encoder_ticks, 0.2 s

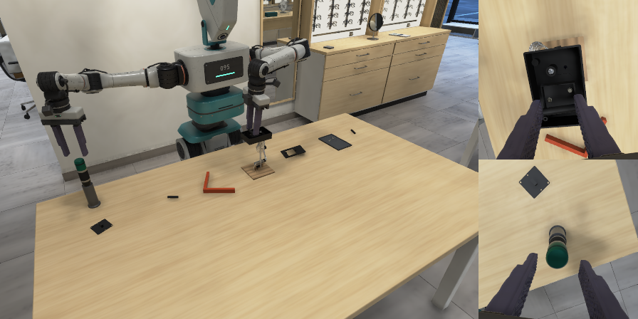R joints 87 109 -69 83 -92 108 8, 216 -685 244, 0 -1 -100, -57 -82 1, 56. L joints 106 7 -97 84 -67 87 161, 410 -37 218, -11 -3 -99, 99 -9 -11, 43. Torso joints 334. Base. Camera 1342 -708 784, -71 46 -53, 56 83 -3
3037,3284,1264,2988,1007,3279,2144,56,3260,2124,949,3008,1289,3039,3882,43,334,0,0,2048

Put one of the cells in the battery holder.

3037,3284,1264,2988,1007,3279,2144,56,3256,2125,946,3013,1286,3034,3885,42,334,0,0,2048
